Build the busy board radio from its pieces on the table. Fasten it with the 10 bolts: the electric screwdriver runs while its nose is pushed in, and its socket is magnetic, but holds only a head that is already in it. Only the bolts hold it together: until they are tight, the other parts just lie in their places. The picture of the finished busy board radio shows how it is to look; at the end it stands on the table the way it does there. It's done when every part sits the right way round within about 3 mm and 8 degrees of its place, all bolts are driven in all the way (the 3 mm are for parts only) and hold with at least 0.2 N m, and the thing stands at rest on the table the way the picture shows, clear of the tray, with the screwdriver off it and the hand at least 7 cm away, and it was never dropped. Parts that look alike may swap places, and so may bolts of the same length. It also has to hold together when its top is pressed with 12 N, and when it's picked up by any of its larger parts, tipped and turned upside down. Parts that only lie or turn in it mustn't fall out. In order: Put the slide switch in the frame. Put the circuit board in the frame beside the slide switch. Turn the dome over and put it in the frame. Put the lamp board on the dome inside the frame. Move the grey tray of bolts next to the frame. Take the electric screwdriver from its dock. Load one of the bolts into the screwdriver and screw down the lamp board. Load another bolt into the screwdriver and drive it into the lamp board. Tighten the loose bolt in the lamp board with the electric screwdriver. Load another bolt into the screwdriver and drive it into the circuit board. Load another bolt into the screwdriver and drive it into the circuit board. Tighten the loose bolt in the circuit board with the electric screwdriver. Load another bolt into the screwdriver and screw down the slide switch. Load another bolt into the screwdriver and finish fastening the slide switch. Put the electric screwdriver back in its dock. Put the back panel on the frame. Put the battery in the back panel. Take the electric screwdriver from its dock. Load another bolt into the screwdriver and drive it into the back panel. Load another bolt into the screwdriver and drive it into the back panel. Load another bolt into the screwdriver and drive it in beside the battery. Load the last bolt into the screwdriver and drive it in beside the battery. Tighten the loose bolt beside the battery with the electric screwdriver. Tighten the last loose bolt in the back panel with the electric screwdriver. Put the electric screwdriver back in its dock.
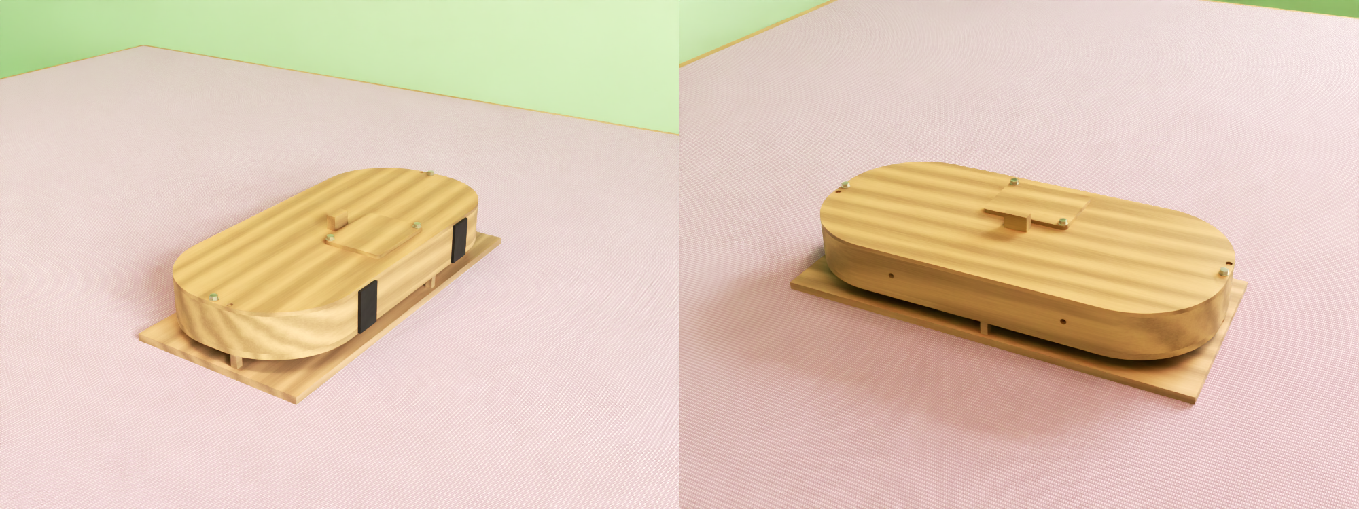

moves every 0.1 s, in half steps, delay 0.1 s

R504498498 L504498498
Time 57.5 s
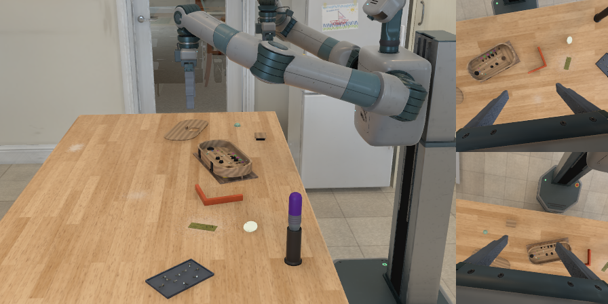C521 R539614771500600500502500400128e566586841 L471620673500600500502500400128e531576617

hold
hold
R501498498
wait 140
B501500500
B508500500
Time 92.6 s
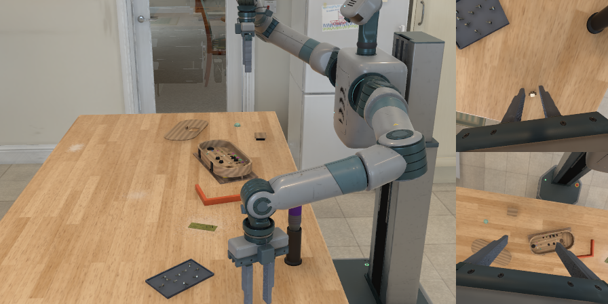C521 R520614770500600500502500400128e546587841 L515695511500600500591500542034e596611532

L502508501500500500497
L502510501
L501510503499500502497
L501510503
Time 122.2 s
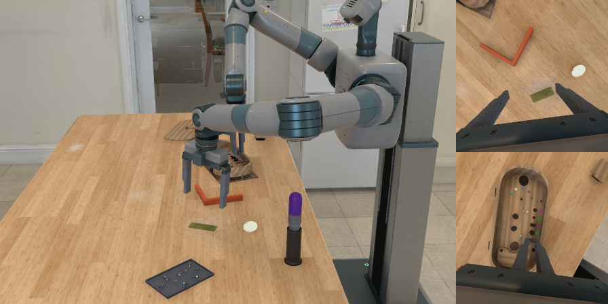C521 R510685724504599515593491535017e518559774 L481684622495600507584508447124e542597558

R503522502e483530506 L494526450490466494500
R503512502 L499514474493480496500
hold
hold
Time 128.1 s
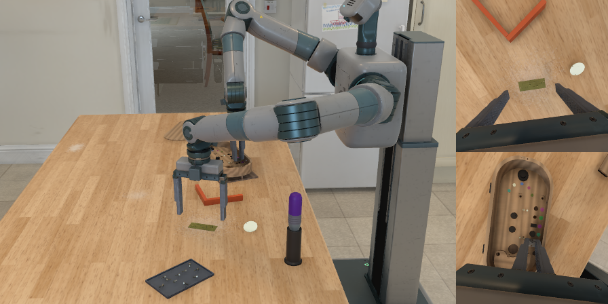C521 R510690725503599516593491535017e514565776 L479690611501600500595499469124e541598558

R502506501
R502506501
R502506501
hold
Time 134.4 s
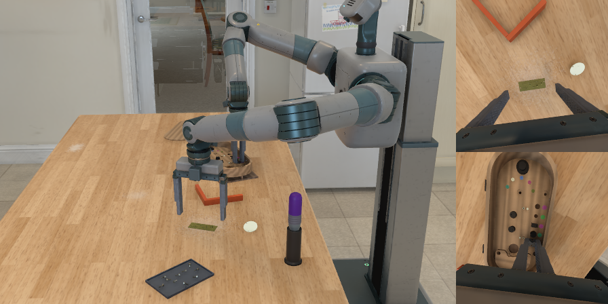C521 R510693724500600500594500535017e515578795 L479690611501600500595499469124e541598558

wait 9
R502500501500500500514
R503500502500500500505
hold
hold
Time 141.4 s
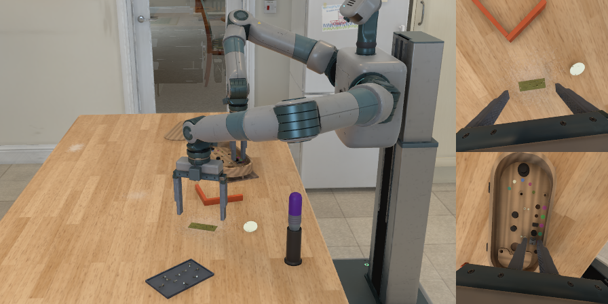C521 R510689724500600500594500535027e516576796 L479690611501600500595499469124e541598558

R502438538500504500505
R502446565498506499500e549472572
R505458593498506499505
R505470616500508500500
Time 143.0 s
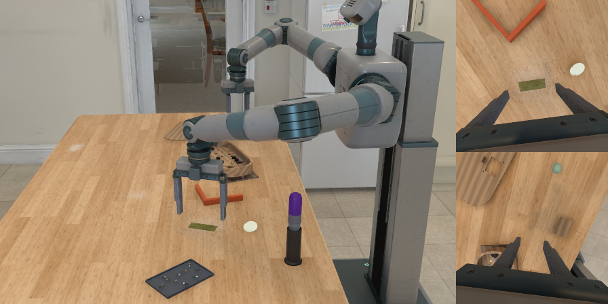C521 R511675794499600498598501518061e570594856 L479690611501600500595499469124e541598558

R502520637502510501505
R502520634502510501500
R499520631502510501504
R499522631503510499500
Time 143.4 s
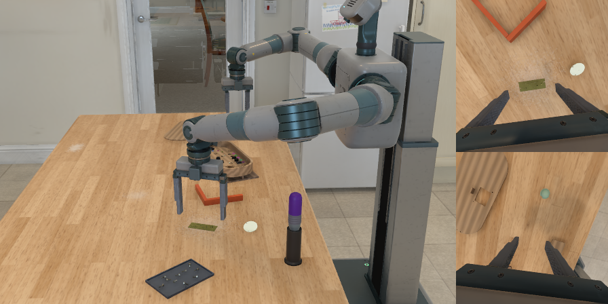C521 R512679816500600498599500512071e584604862 L479690611501600500595499469124e541598558

R499526631503512499505
R501526623502510501500
R503524612502510501500
R504516590
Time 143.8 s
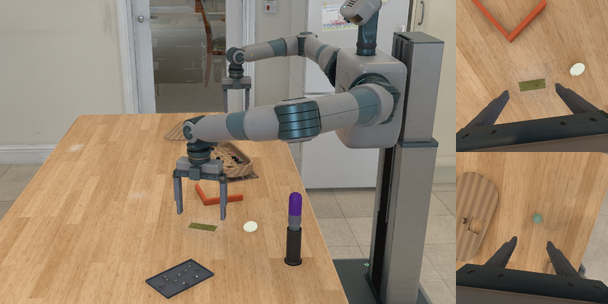C521 R511683838500600499600500506080e593609864 L479690611501600500595499469124e541598558

R502512565502506501500
R502506540
hold
hold
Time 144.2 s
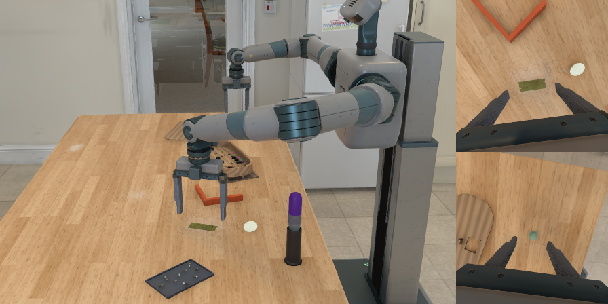C521 R512686850500600499600500502080e596611864 L479690611501600499595499469124e541598558

hold
hold
hold
hold
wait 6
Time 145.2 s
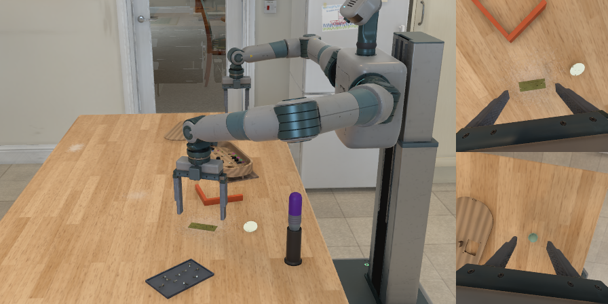C521 R512686851500600499600500502080e596611864 L479690611501600499595499469124e541598558

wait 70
L503498499500500500503
L503502499
L503508499500500500473
L504518500
L503528502502500501480
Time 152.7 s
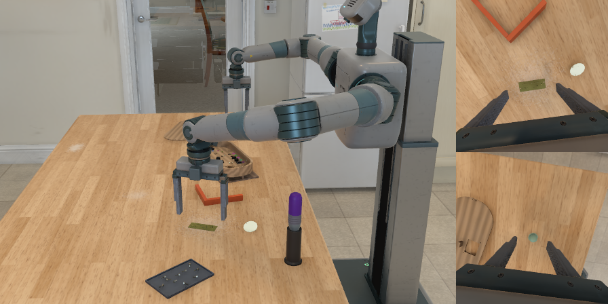C521 R512686851500600499600500502080e596611864 L479690611501600499595499469116e541599558

L503532502
L503534502501500503500
L503528502
L504522500
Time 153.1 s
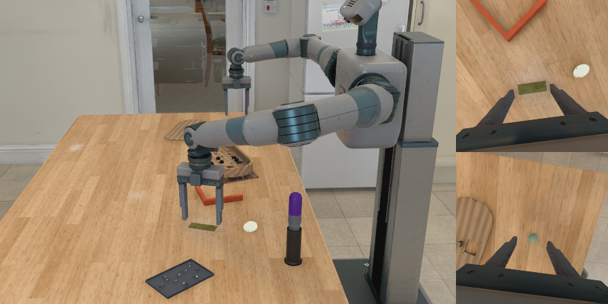C521 R512686851500600499600500502080e596611864 L479695612500600500595499469096e541601558

L503512499
L501506498
hold
hold
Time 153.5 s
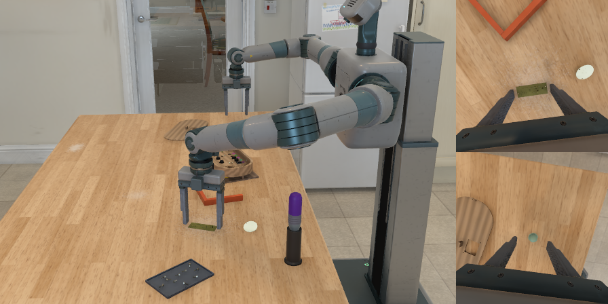C521 R512686851500600499600500502080e596611864 L480698612500600500595500469096e540603558

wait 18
L503500499
L502502501
L502504501
L503506499
L503508499
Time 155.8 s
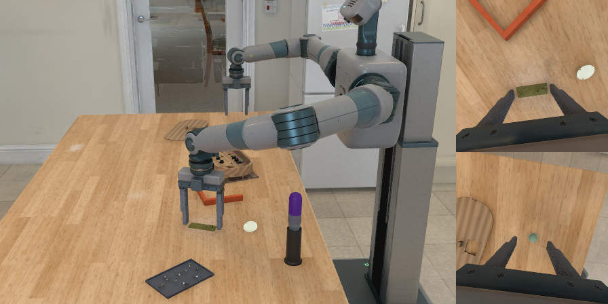C521 R512686851500600499600500502080e596611864 L480699612500600500595500469096e540603558

L504508498
hold
L501504498
hold
L501500498
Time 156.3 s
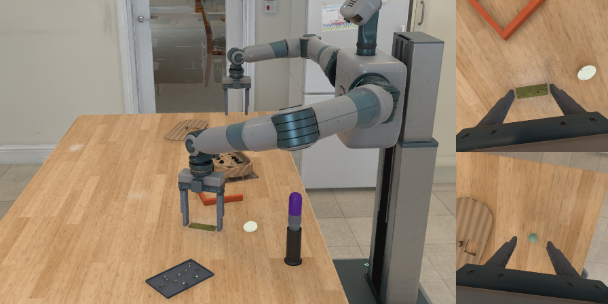C521 R512686851500600499600500502080e596611864 L480700612500600500595500469096e540604559

hold
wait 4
L501498498500500500497
hold
hold
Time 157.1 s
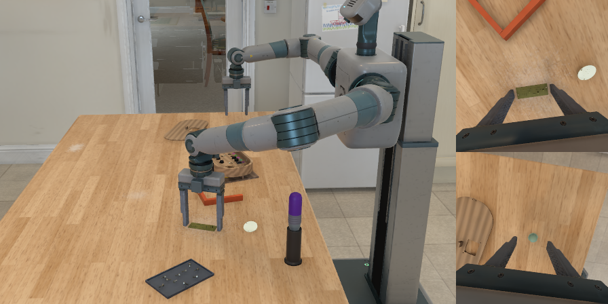C521 R512686851500600499600500502080e596611864 L480700612500600500595500469093e540604559

L503500499500500500497
hold
L503500499500500500497
hold
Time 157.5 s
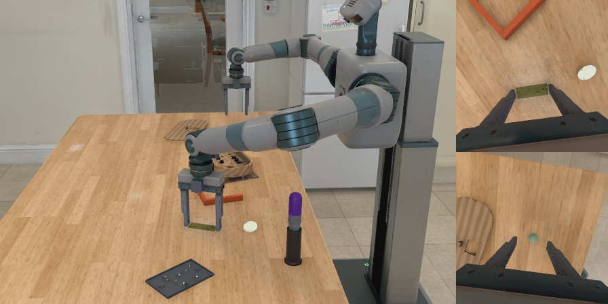C521 R512686851500600499600500502080e596611864 L480700612500600500595500469087e540604559

L503500499500500500497
hold
L503500499500500500497
hold
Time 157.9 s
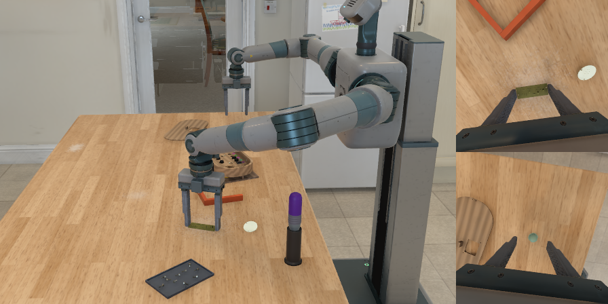C521 R512686851500600499600500502080e596611864 L480700612500600500595500469083e540604559

L501500498500500500497
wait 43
L503498499500500500504
L503492499
L503482499
L503460499
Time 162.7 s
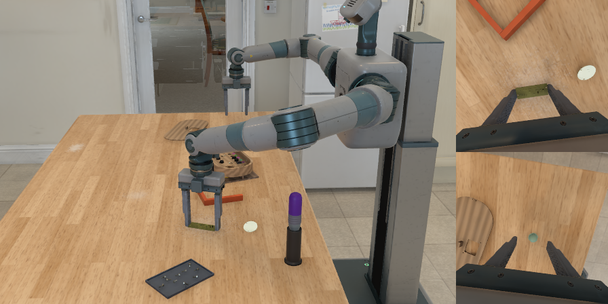C521 R512686851500600499600500502080e596611864 L480699612500600500595500469083e540604559

L503440499
L502424504
L502416508500502500500
L504420525500506500500
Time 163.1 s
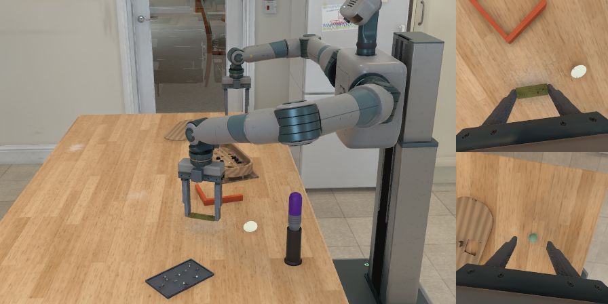C521 R512686851500600499600500502080e596611864 L480690612500600500595500469083e541600558

L506432545500510500500e484462521
L513452574500516500500
L517466599500522500500
L519482619500526500500
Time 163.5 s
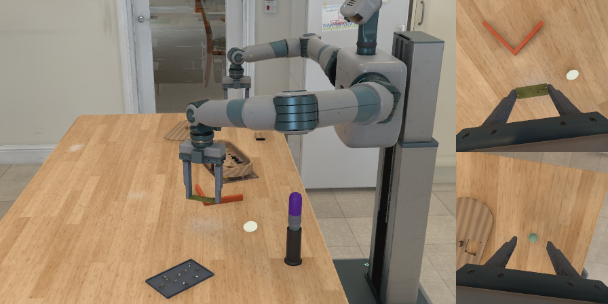C521 R512686851500600499600500502080e596610864 L481680621500600500593500463083e540594560

L519488628501528498500e438484573
L521494632501528498500
L525496634503528499500
L525496634502528501500
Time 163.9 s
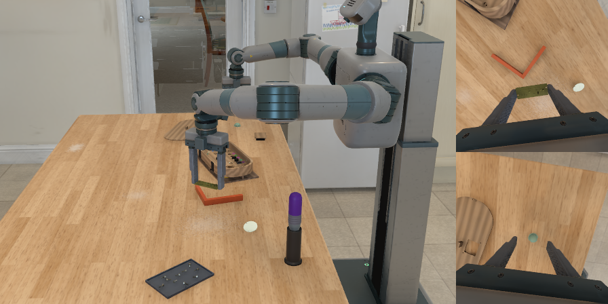C521 R512686851500600499600500502080e596610864 L484678642500600499586499449083e531591571

L526498632502530501500e439492594
L525498634500530500500
L525498634501530498500
L524496636503528499500
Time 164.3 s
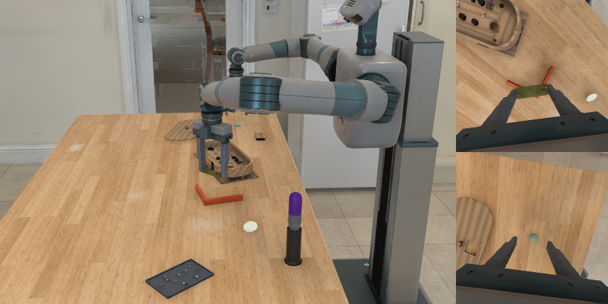C521 R512686851500600499600500502080e596610864 L488678664500600499576499435083e521590586

L524492636502528501500e453496614
L524492636502530501500
L524490636502530501500
L525492638502530501500
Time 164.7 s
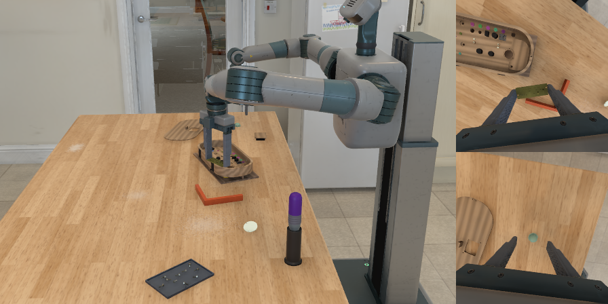C521 R512686851500600499600500502080e596611864 L491677687500600499565499424083e513589604

L525496638502528501500e471504631
L522498639502530501500
L519498635502528501500
L519500628502528501500
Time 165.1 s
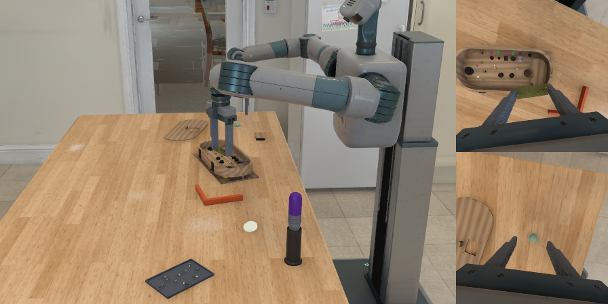C521 R512686851500600499600500502080e596610864 L495676710500600499551499414083e508589625

L521502620502526501500
L519510600502522501500
L516522576502516501500
L512536548502510501500
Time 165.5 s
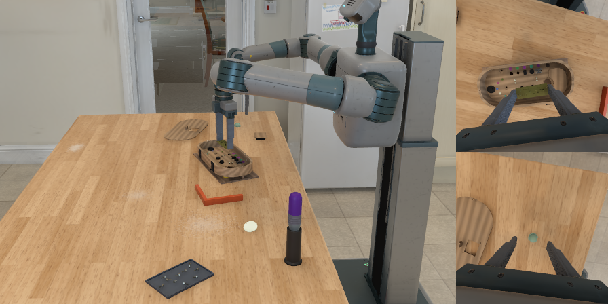C521 R512686851500600499600500502080e596610864 L498677729500600499538499408083e506592644

L509546524
L504548509
L503548502e499526513
L502538501
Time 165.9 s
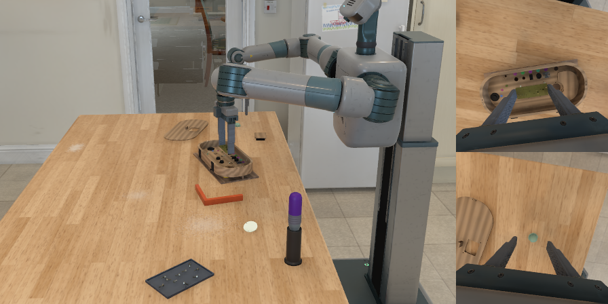C521 R512686851500600499600500502080e596610864 L499685734500600500535500407083e506597650

L501528498
L501516498
hold
hold
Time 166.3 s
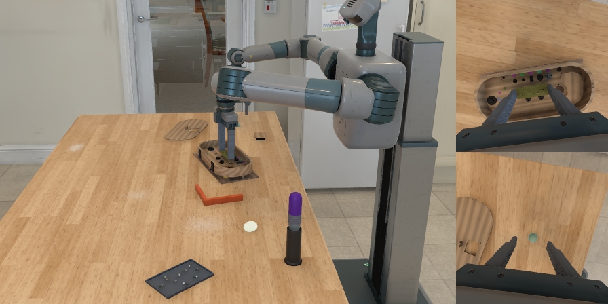C521 R512686851500600499600500502080e596611864 L499690734500600500535500406083e506599651

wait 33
L502500497
L505504496
L506508494
L506510494
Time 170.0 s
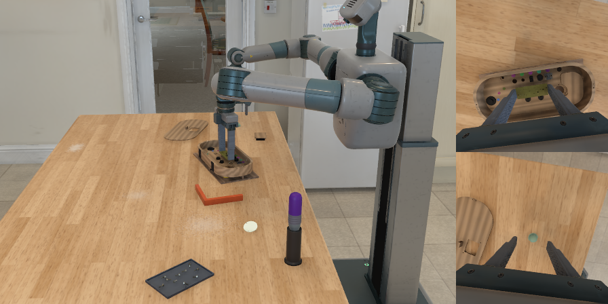C521 R512686851500600499600500502080e596611864 L499690734500600500535500406083e506600651

L505510496
L505510496
L504508498
L504506498
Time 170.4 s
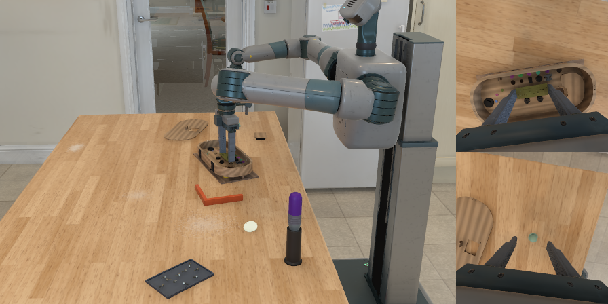C521 R512686851500600499600500502080e596611864 L500692733500600500535500406083e506601651

L503504499
L503504499
L503504499
L501504498
